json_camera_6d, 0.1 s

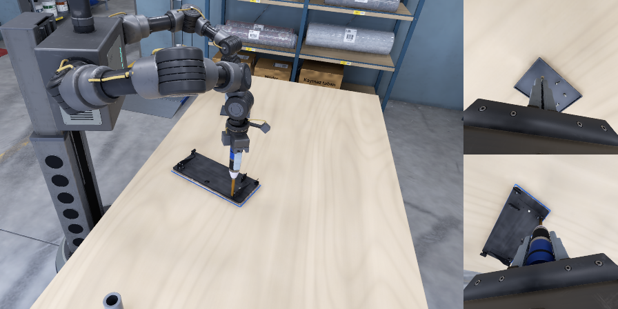R 10 24 1069, -6 81 59, 25 58 -77, 35. L -18 -263 1670, -6 80 59, 92 -19 35, 2. Base. Camera 1575, 6 -81 -59
{"right": {"position": [0.010, 0.024, 1.069], "rotation": [0.966, -0.105, 0.237, 0.253, 0.580, -0.775], "gripper": 0.035}, "left": {"position": [-0.018, -0.263, 1.670], "rotation": [-0.390, -0.564, 0.728, 0.919, -0.186, 0.348], "gripper": 0.002}, "base": [0.000, 0.000, 0.000]}

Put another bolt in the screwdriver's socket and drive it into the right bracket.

{"right": {"position": [0.010, 0.027, 1.071], "rotation": [0.966, -0.102, 0.239, 0.253, 0.582, -0.773], "gripper": 0.025}, "left": {"position": [-0.017, -0.279, 1.655], "rotation": [-0.366, -0.560, 0.743, 0.928, -0.166, 0.332], "gripper": 0.000}, "base": [0.000, 0.000, 0.000]}
